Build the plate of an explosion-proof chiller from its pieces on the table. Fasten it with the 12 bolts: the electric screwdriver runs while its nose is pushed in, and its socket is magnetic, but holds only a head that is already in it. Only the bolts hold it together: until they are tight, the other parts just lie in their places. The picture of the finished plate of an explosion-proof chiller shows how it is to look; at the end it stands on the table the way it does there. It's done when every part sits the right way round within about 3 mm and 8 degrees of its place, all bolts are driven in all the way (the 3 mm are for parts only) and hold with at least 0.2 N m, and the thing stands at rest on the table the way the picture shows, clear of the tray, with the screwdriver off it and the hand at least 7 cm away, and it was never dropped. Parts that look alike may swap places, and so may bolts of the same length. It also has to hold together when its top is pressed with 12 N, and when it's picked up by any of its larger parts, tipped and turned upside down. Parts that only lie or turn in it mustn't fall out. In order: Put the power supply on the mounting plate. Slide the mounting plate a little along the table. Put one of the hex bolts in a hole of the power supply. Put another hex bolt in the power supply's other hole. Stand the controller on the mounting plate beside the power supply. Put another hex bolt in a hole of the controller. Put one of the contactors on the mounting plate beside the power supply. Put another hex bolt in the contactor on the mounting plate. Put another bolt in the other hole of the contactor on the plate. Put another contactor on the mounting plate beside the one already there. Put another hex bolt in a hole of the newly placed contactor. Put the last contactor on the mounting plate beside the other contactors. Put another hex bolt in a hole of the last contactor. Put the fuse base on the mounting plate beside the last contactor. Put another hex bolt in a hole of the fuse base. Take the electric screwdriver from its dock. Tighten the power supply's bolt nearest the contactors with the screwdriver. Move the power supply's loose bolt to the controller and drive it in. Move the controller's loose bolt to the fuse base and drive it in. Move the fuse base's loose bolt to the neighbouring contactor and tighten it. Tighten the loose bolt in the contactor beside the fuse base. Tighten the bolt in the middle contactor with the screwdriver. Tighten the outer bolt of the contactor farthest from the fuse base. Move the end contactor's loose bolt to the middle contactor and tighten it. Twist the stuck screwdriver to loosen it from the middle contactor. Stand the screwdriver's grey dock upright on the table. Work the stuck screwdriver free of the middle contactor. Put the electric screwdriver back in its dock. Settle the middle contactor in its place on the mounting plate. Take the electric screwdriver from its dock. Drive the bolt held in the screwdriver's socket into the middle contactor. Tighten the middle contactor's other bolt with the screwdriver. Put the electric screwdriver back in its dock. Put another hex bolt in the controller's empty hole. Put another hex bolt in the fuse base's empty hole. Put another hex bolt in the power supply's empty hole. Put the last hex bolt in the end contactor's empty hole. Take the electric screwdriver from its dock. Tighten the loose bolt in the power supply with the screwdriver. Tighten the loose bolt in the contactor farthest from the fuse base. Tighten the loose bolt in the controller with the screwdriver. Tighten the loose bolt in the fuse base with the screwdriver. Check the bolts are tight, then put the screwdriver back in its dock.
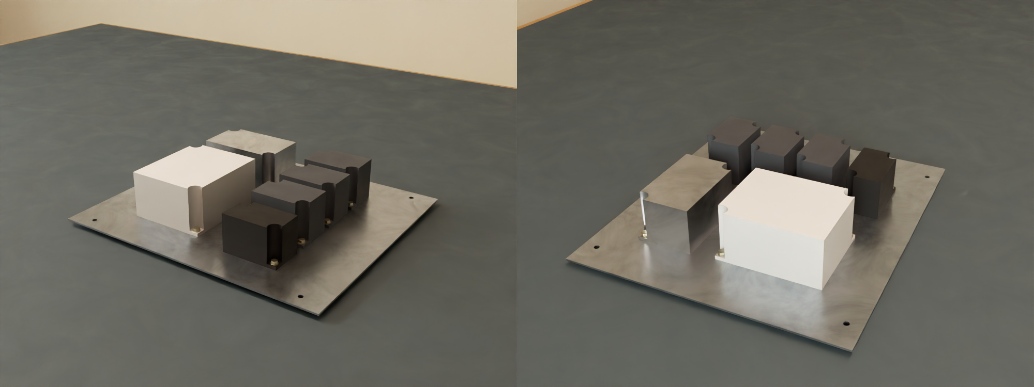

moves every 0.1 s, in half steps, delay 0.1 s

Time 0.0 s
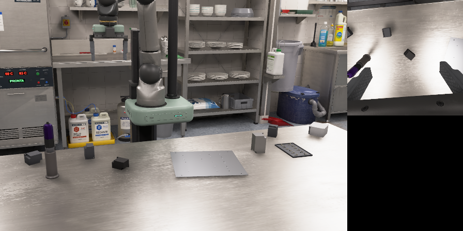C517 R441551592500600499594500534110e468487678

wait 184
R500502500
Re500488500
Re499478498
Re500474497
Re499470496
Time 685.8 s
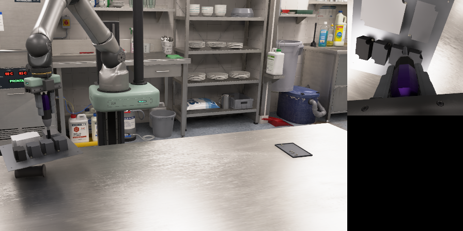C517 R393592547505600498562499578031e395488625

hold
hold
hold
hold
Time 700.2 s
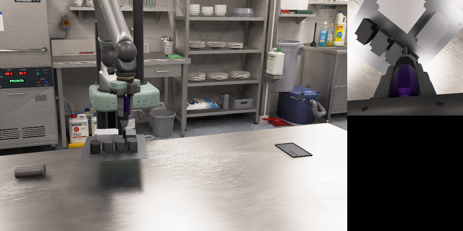C517 R461600568498600497562504579031e429480625

R552514519
R551512520
R548512520
R547510518
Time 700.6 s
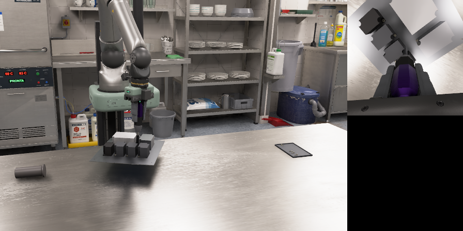C517 R473606571497600497562504579031e436483622

R545506519
R544502521
R541502518
R540500516
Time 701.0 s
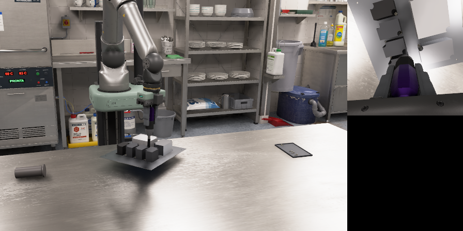C517 R482610574497600496562505579031e441485620

R537498516
R534494513e508510491
R530494511
R527492511
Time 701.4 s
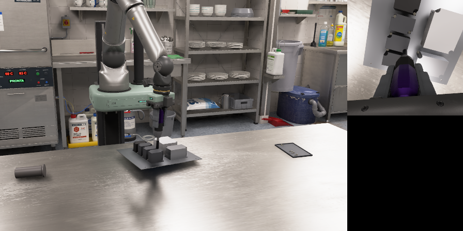C517 R490613577495600497562506579031e447487619

R523488512
R521488509
R517488504
R512488505
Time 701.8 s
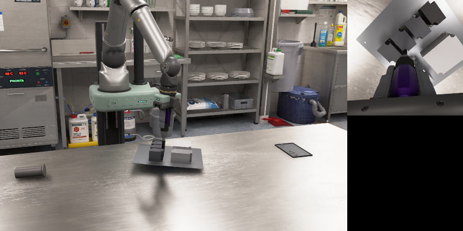C517 R496613579494600498562505579031e450489618

R508486506
R505486503
hold
hold
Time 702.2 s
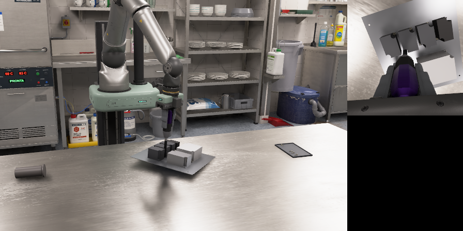C517 R498614580494600499562505579031e451489618

hold
R501486502
hold
hold
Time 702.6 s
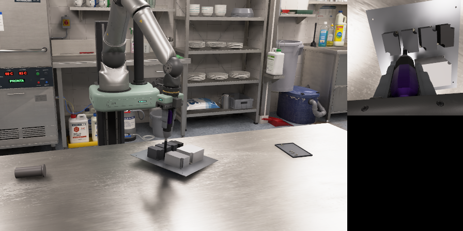C517 R498614580494600499562505579031e451489618

hold
hold
hold
hold
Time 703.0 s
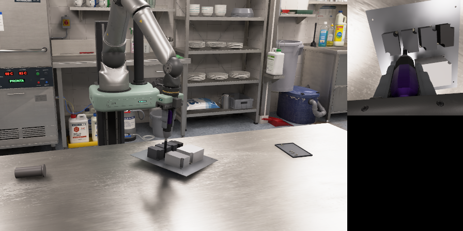C517 R497614580494600499562505579031e451489618

hold
hold
hold
hold
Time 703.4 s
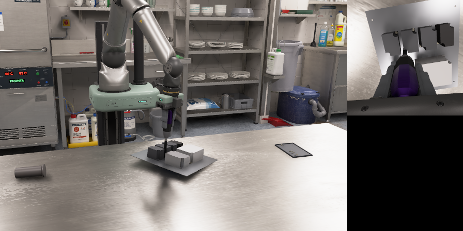C517 R498614580494600499562505579031e451489617

hold
hold
hold
hold
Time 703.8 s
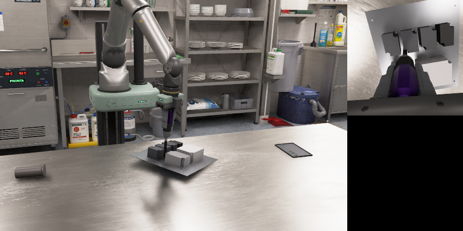C517 R498614580494600499562505579031e451489618

hold
hold
hold
hold
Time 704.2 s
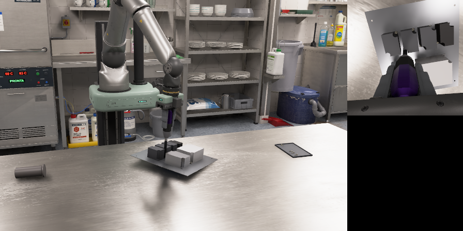C517 R498614580494600499562505579031e451489618

hold
hold
hold
hold
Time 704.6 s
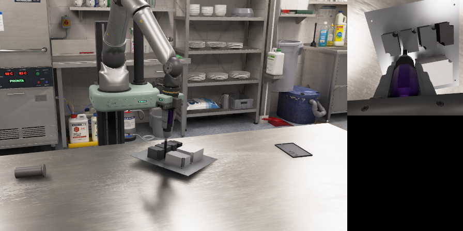C517 R498614580494600499562505579031e451489618

hold
hold
hold
hold
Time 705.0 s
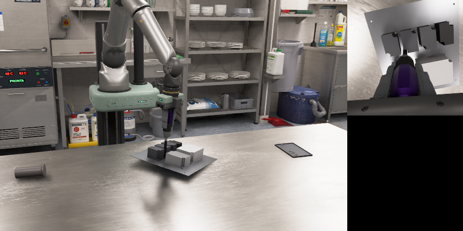C517 R498614580494600499562505579031e451489618

hold
hold
hold
hold
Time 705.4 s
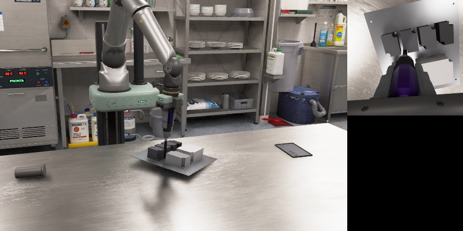C517 R498614580494600499562505579031e451489618

hold
hold
hold
hold
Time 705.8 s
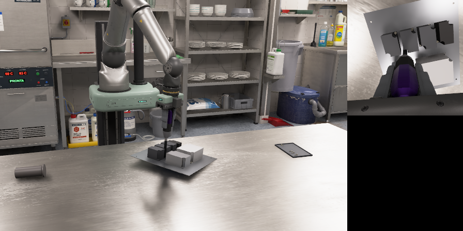C517 R498614580494600499562505579031e451489618

hold
hold
hold
hold
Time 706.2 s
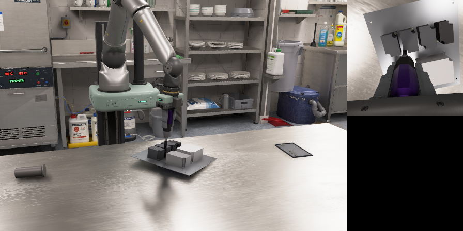C517 R498614580494600499562505579031e451489618

hold
hold
hold
hold
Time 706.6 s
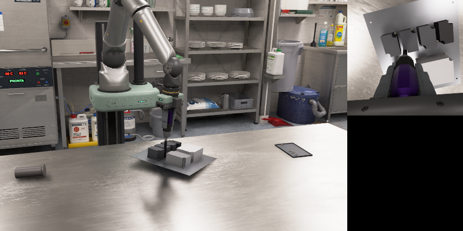C517 R498614580494600499562505579031e451489618

hold
hold
hold
hold
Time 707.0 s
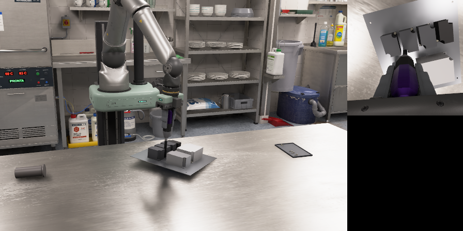C517 R498614580494600499562504579031e451489617

hold
hold
hold
hold
